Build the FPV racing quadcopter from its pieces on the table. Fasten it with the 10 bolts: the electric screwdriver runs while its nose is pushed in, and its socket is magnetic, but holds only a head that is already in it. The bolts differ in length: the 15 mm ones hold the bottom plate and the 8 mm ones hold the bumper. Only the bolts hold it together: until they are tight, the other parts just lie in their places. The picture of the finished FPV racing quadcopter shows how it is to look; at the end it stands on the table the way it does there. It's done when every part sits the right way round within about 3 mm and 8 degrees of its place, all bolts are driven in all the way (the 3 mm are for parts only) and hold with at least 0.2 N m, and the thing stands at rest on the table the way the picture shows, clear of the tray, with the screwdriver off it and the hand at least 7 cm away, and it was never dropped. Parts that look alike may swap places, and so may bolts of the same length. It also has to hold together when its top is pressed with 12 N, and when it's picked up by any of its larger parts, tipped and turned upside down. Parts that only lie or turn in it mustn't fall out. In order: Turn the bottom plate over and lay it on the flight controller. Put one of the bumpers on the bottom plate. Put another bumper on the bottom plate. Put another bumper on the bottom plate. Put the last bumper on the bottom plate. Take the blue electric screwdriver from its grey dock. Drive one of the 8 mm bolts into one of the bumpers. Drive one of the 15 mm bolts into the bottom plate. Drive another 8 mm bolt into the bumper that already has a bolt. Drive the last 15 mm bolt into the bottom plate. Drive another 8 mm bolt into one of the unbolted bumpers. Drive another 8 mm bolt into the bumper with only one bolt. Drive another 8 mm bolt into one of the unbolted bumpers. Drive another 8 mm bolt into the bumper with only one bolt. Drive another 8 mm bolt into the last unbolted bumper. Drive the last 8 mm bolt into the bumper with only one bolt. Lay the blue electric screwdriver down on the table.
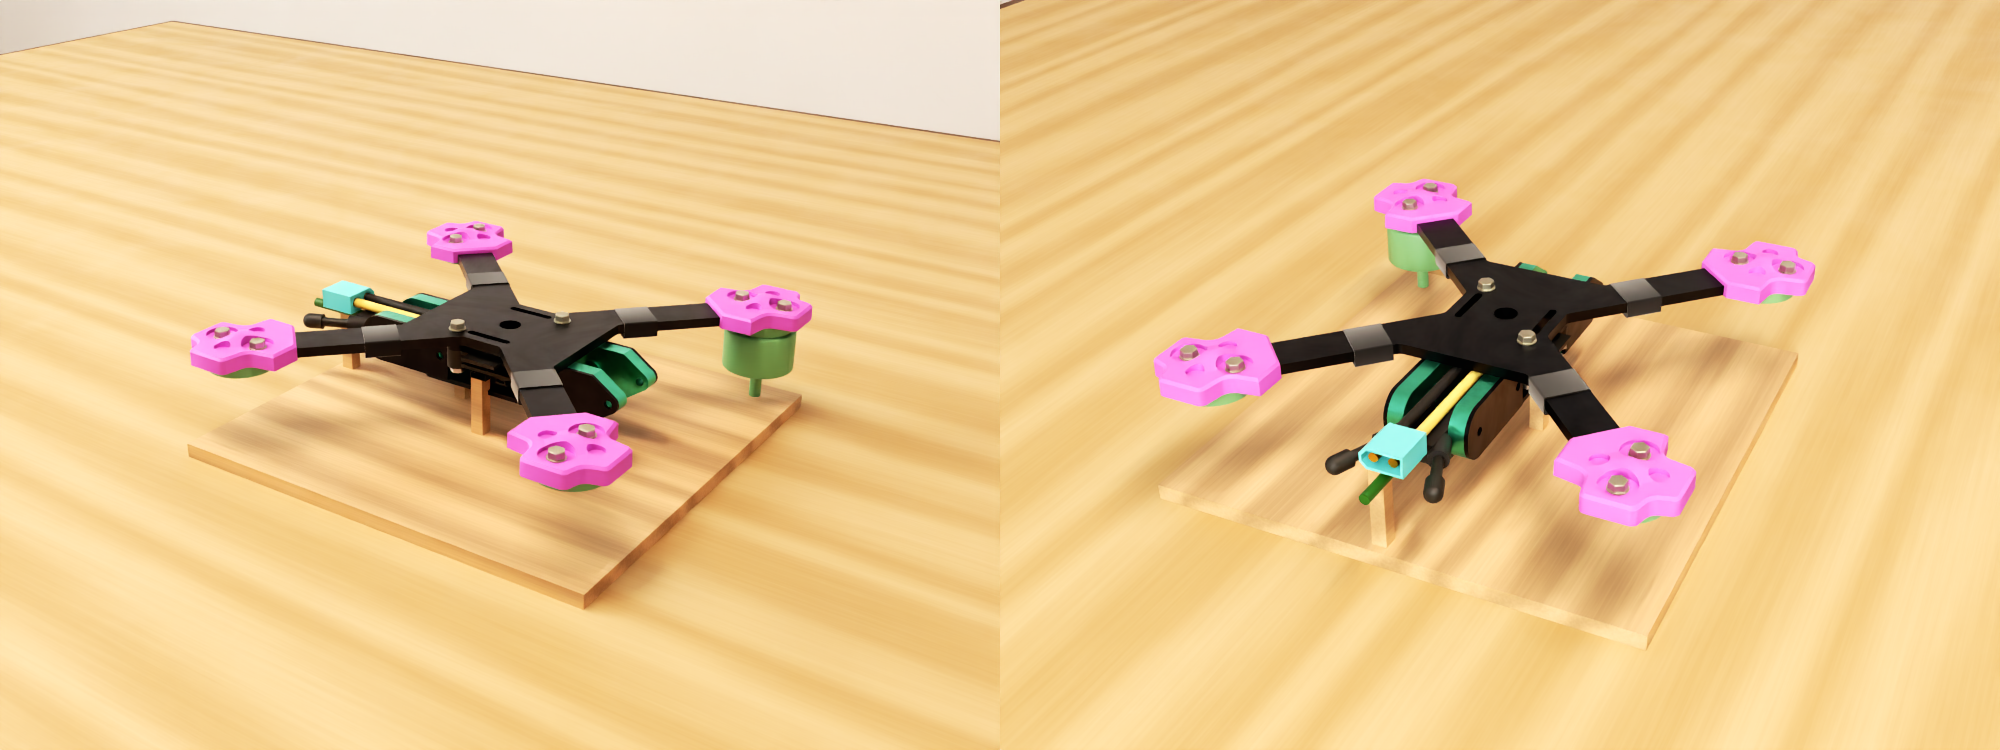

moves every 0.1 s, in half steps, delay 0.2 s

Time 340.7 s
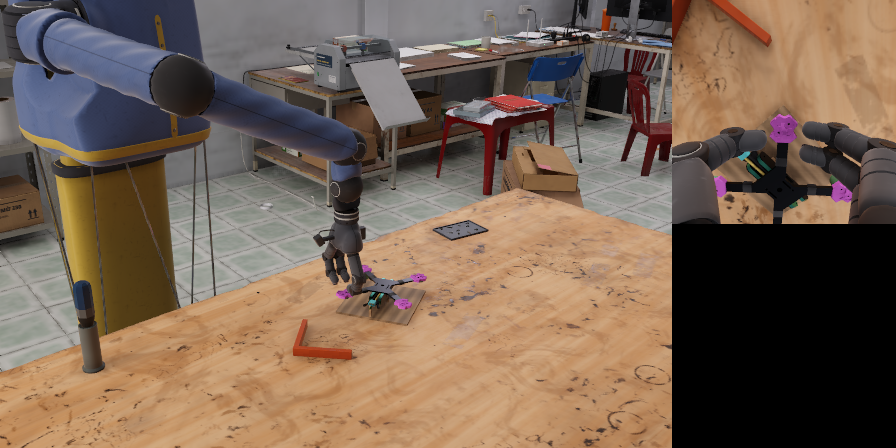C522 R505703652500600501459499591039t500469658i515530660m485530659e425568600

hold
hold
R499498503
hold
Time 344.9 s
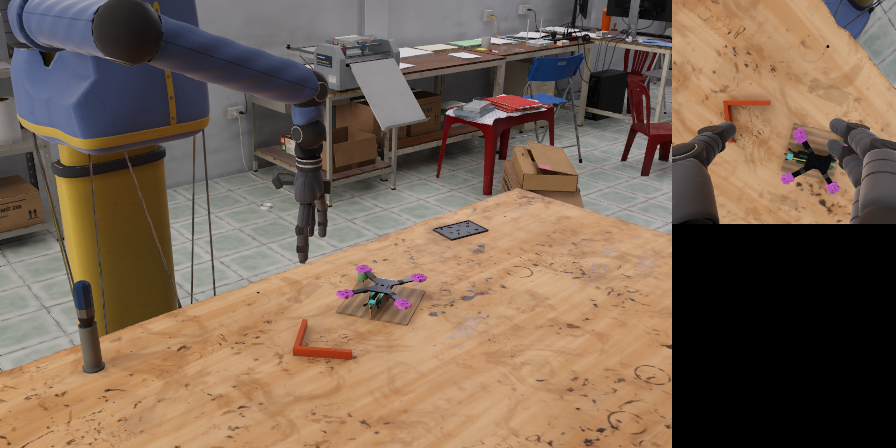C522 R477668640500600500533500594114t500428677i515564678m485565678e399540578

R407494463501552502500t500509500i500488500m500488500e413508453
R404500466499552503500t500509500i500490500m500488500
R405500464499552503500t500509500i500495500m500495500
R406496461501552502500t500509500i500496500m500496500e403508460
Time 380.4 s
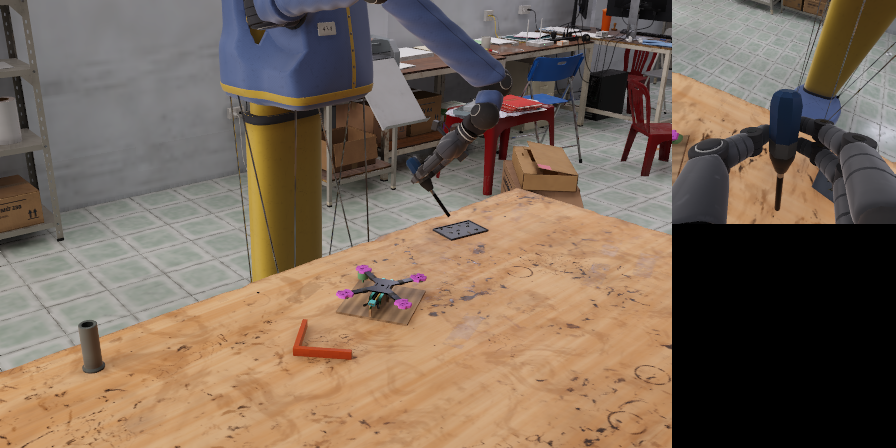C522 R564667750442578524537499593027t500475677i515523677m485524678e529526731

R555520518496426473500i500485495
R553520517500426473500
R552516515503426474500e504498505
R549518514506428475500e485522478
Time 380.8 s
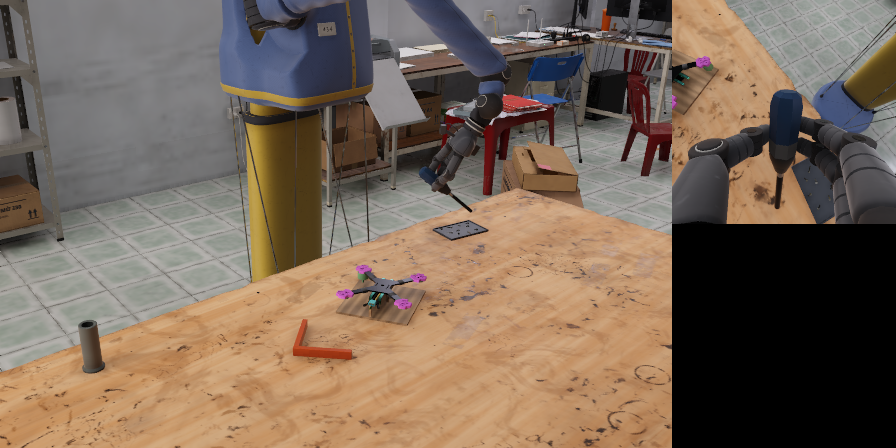C522 R576672752452588494484499599026t500475677i515523677m485524678e538520741

R548522512511428477500e475528467
R551522513514426478500e472530465
R552522515515426480500e465536459
R552522515518426482500m500480493e458542454
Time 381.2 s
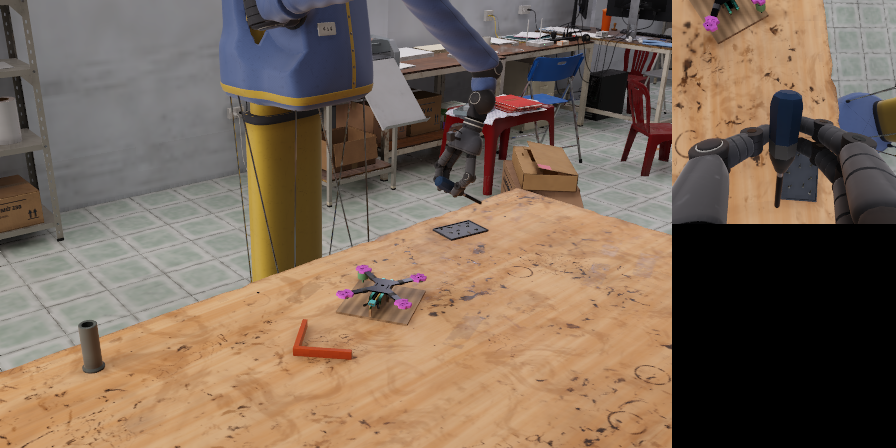C522 R587678754474595481436498577026t500475677i515523677m485524678e535524736

R553518512521428483500e452546450
R552518511523428487500
R554516510523428489500
R554518512523426493500
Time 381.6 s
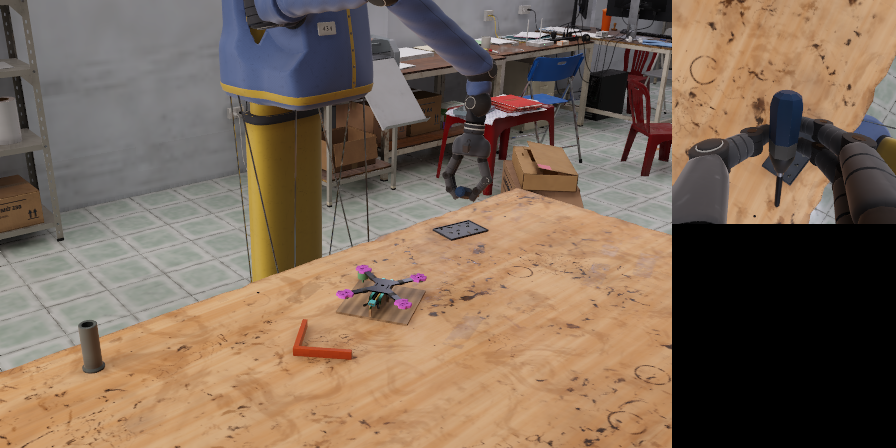C522 R598683756494599487406498534026t500475676i515523677m485524678e527531728

R556518511525426497500
R557520508527428500500e521520512
R557520508526428503500
R558520510522428505500i500486496
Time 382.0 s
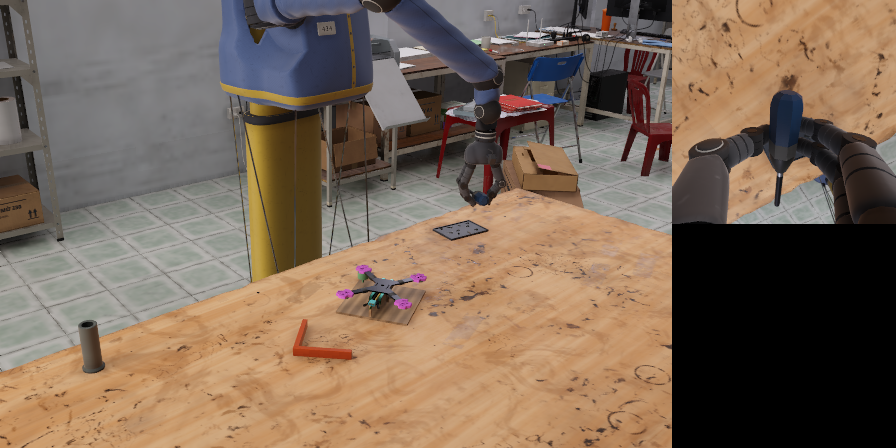C522 R611688758497600506403499475026t500475676i515522677m485524678e529534729

R561520511521428507500
R556520511519434511500e587540574
R549516510514442511500e579556571
R537512509509454509500e562558559
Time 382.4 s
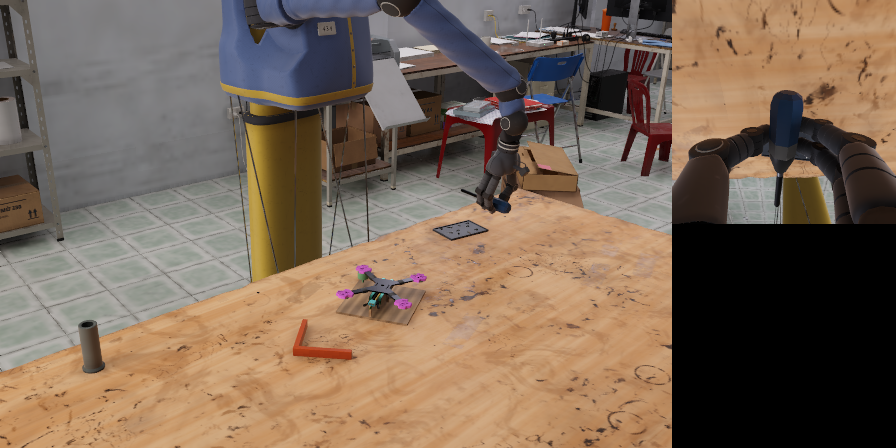C522 R623693760484597517427501431026t500475676i515522677m485524678e544539741

R523510507506466508500e549554552
R516506506504478505500
R512506503502486504500e529536533
R507502501
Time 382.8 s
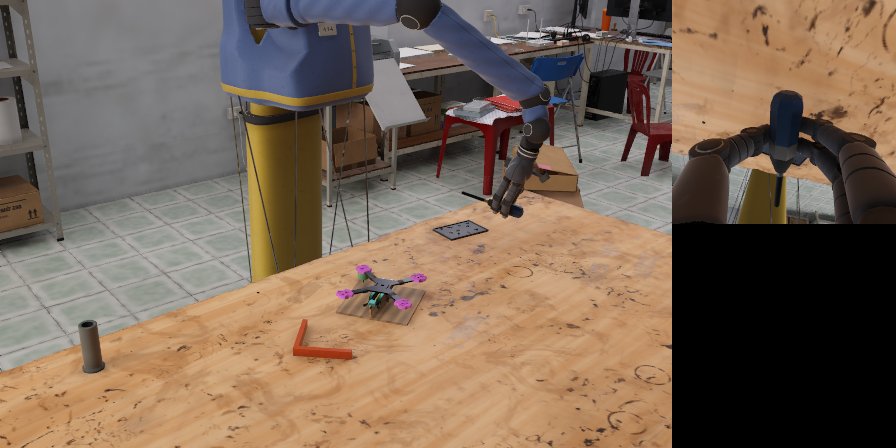C522 R628696761476595518445502417026t500475676i515522677m485524678e554548751

hold
R501498502
hold
R499496503500498500500
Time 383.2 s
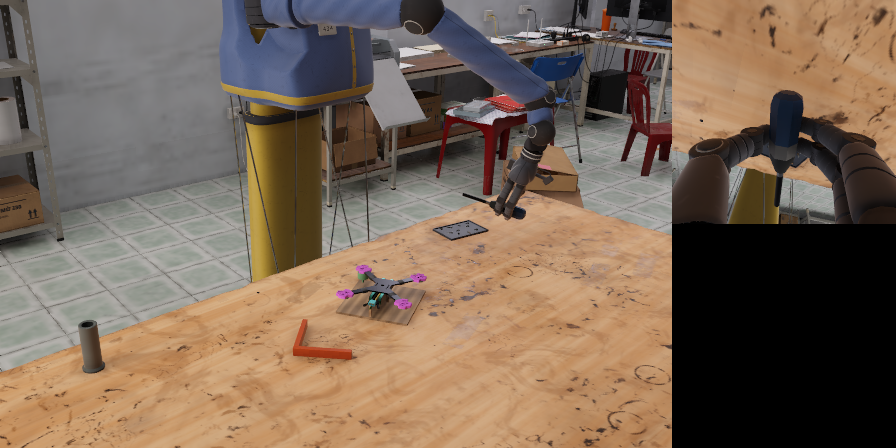C522 R629697761475595517446501416025t500475676i515522677m485524678e556551753

hold
hold
hold
hold
hold
hold
hold
hold
hold
hold
hold
hold
hold
hold
Ri500487496
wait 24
R498488501e504512503
R496476500e494512492
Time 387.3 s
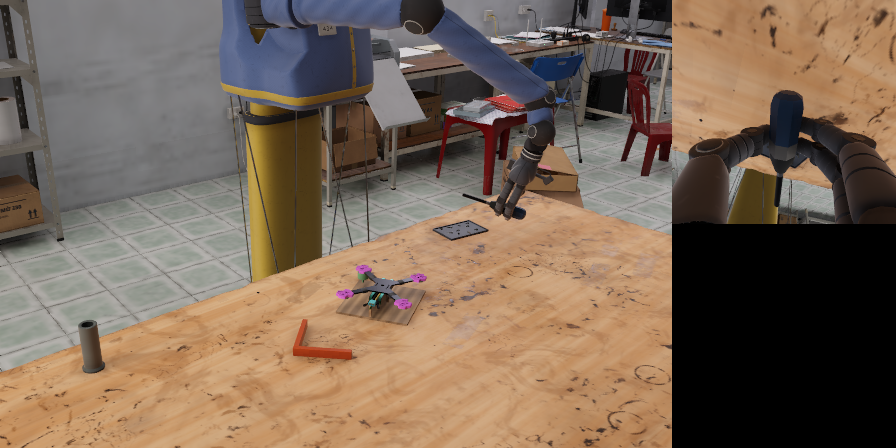C522 R629697761475595517447501415025t500476676i515522677m485524678e556551753

R487468495e482508477
R471474492500502500500e468512462
R466476485499506494500
R469486486497510484500
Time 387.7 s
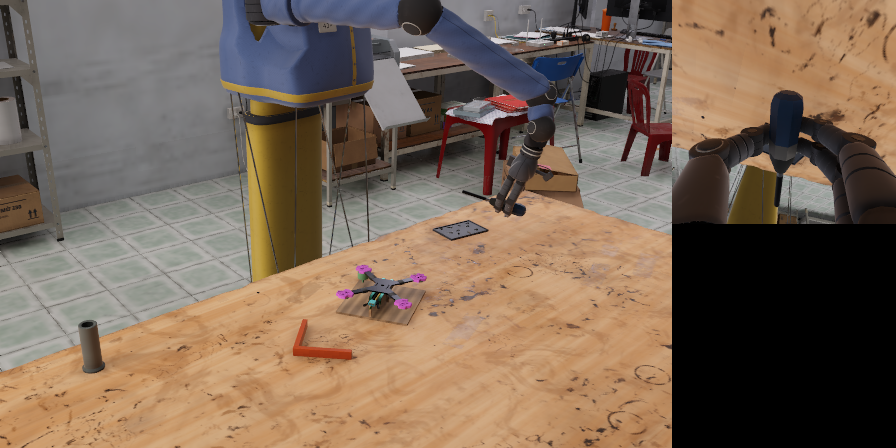C522 R626692760476595517446502416025t500476676i515522677m485524678e551551747

R470490488495514476500
R466494490494518470500
R464494486494520465500
R460494486492520460500
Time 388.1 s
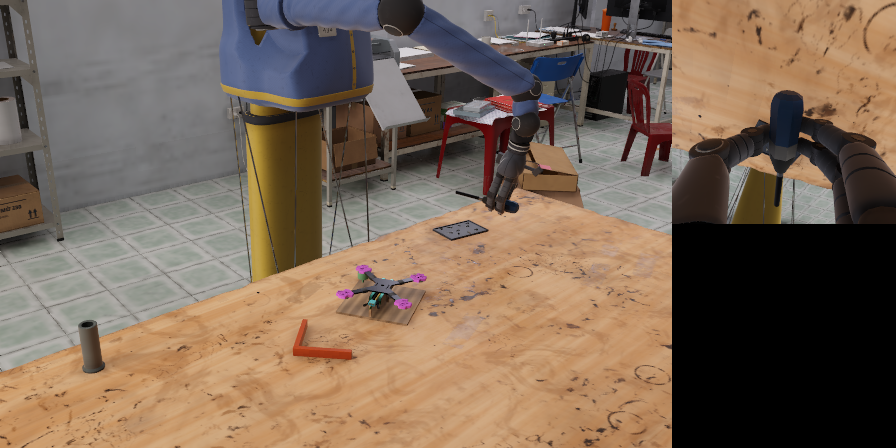C522 R621691757489598515441506420025t500476676i515522677m485524678e532548729

R455498486488522457500
R454498487485522454500
R454498487483522455500t500524490
R456498488481520456500m500479493
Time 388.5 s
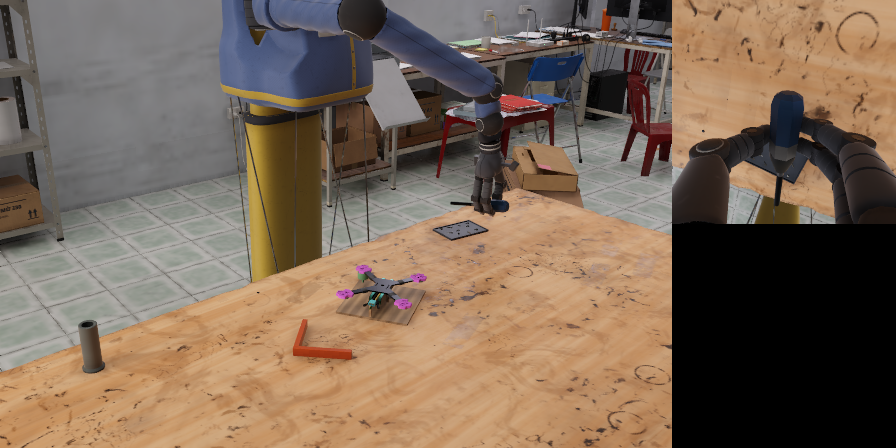C522 R613691753520598506433518428025t500476676i515522677m485524678e505550713

R463498491484514463500
R468500498487510473500
R472506498490508483500
R474510501493504490500
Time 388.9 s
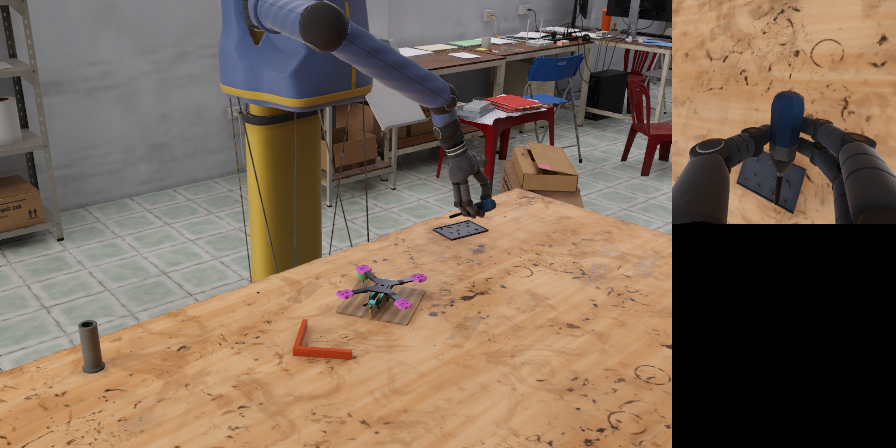C522 R605691750548587489431529434025t500476676i515522677m485525678e487557706

R478514506497502495500
R486514511
R493508508
hold
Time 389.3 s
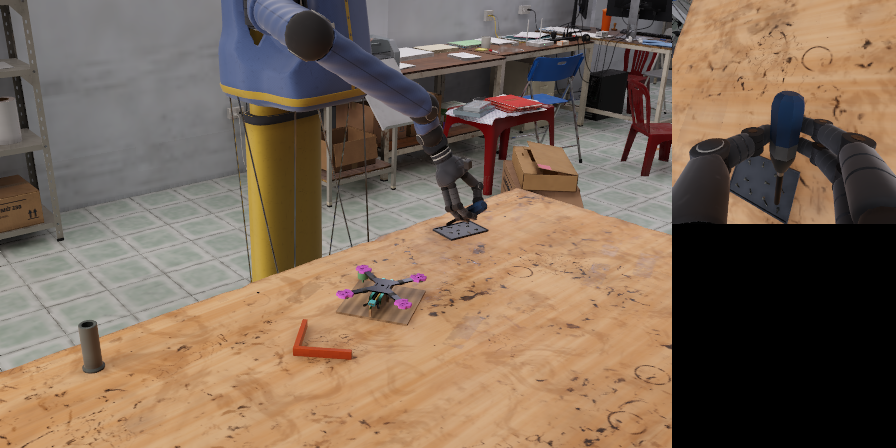C522 R600694750552584485431531434025t500476676i515522677m485525678e483561704

R499496503
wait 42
Rm500479492
hold
hold
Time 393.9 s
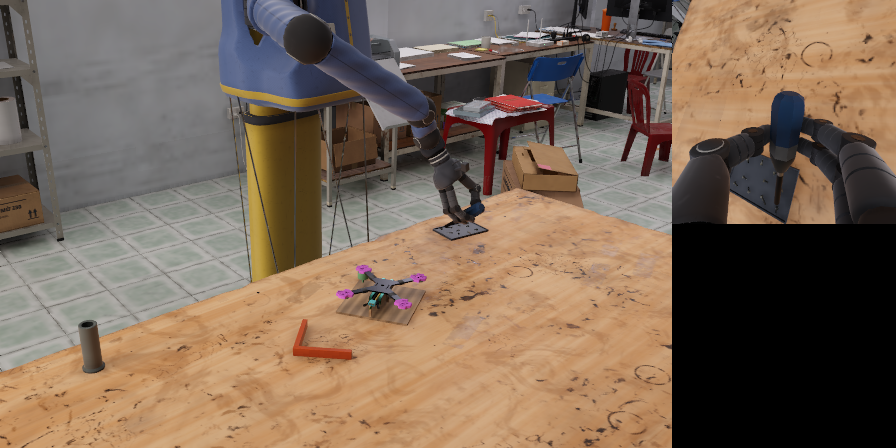C522 R600695750552584485431531435025t500476676i515522677m485525678e482561704

hold
Ri500488496
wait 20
R500498504
R497508508502498504500
R497516512
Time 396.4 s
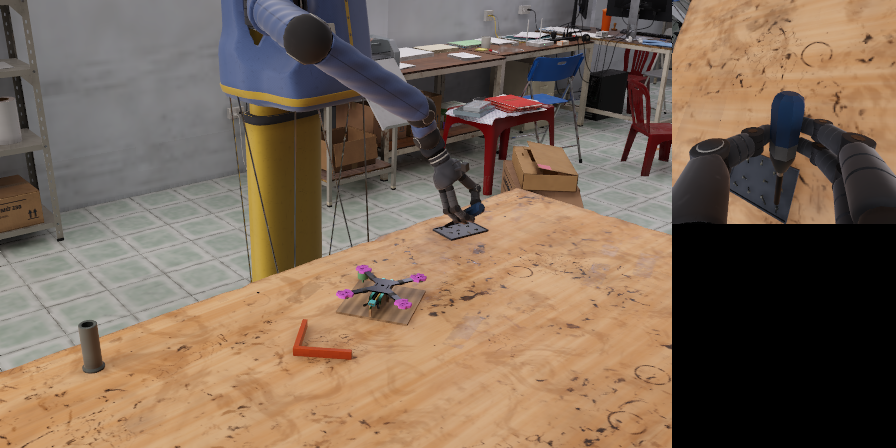C522 R600695750552584485431531435024t500476676i515522677m485524678e482562704

R494514516
R493506517501500502500
R494500512
R498498510
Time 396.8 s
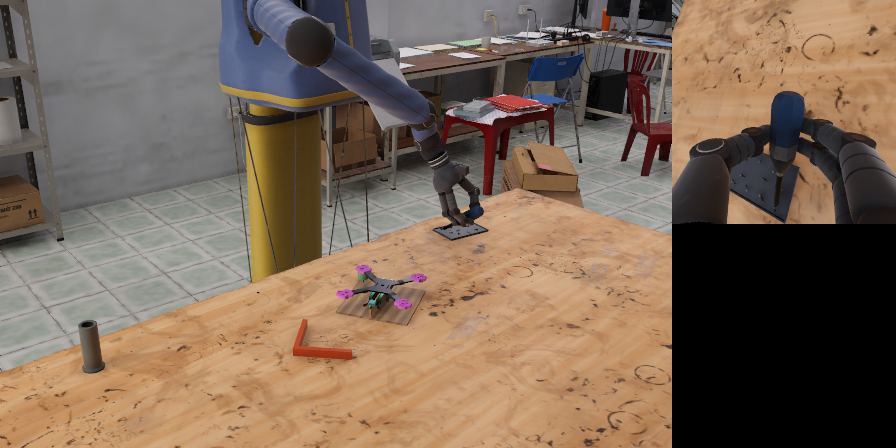C522 R599699752550585486431530434024t500476676i515522677m485524678e484564705

R498498510
R496496511
R497496508
R498498505
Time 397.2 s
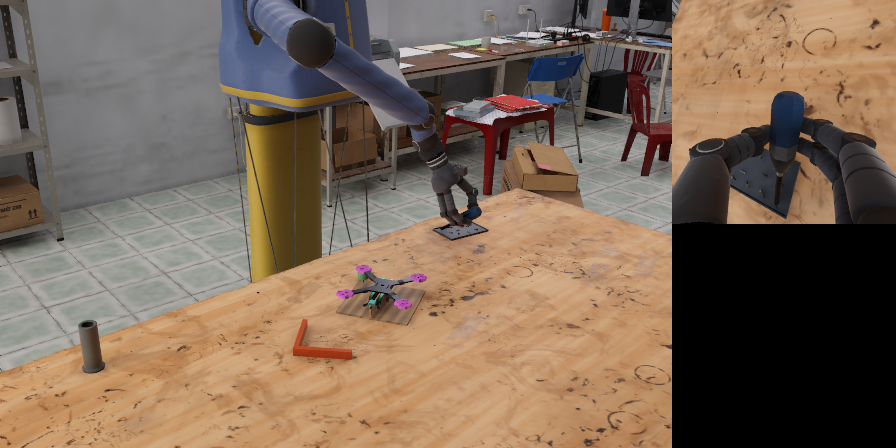C522 R598699754550586487431530434024t500476676i515522677m485524678e484564705

R498502505
R497502504
R499504503504500503500m500479493
R499506503506500504500
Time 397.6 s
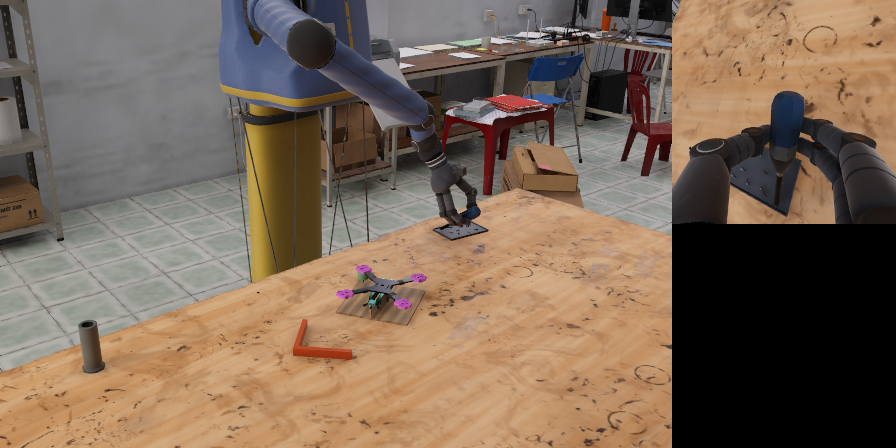C522 R598700755550586487431530434024t500476676i515522677m485524678e484565705

R499504503506500504500
R498504505506500504500
R500506504508500503500
R500510504509500505500
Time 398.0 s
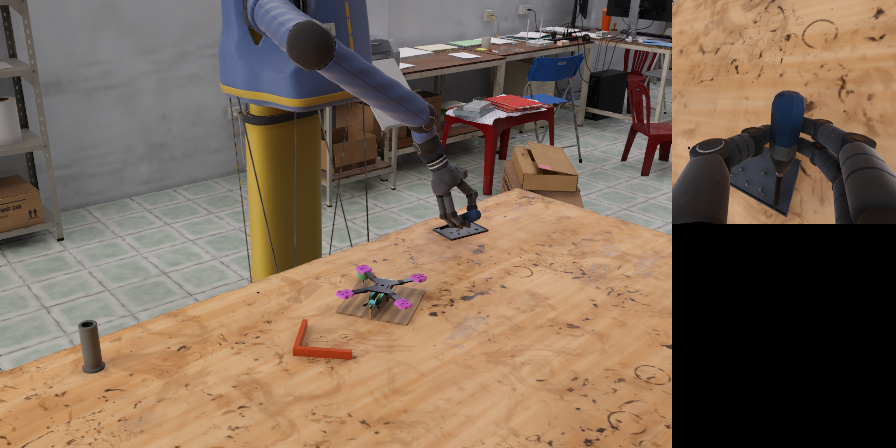C522 R598701754548587490430531436024t500476676i515522677m485524678e484565705

R501512502510498506500
R503514501512498506500e503504501
R501514502512500506500
R499508503509500505500
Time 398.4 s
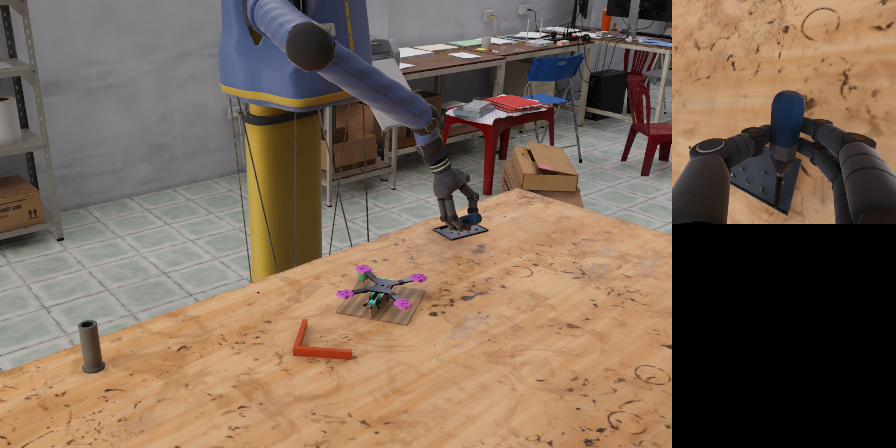C522 R599704753545589497429533438024t500477676i515522677m485524678e484566705

R500496500
R502492499
R503486496
R507482492
